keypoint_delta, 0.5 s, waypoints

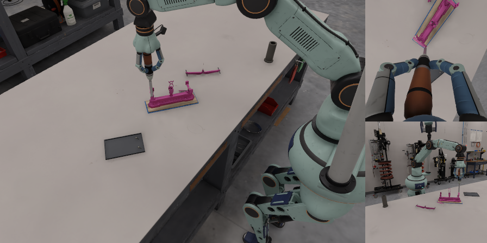R -128 607 852, -1 100 3, 38 3 -92, 22, tips 0 -26 145, 14 6 143, -14 7 143. Base. Camera 836, 0 73 69, 100 1 0

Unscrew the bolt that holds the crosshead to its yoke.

R500490500506500487495499513t501530483i477481481m521482482
